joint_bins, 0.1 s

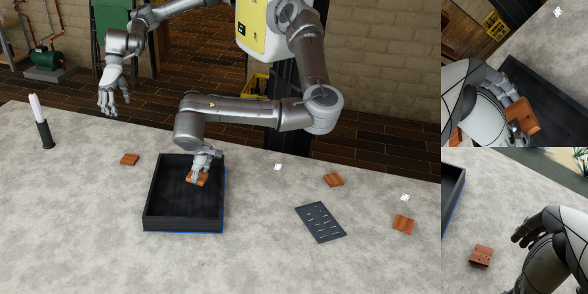R joints 59 38 -61 104 59 -61 37, 645 -2 184, -15 11 -98, 75 66 -4, 79, tips 11 4 134, 25 98 136, 6 99 136, -11 99 131. L joints 31 68 -32 101 105 -93 -104, 519 408 127, 16 -1 -99, 68 72 11, 46, tips 14 -20 134, 25 -82 135, 7 -83 135, -11 -82 131. Torso joints 753. Base. Camera 845 1207 863, -36 -72 -59, -90 44 0

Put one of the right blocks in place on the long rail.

129 127 124 130 116 126 127 194 128 128 128 128 128 128 128 128 128 128 128 128 129 125 127 110 131 125 130 76 128 128 128 128 128 128 128 128 128 128 128 128 128 128 128 128
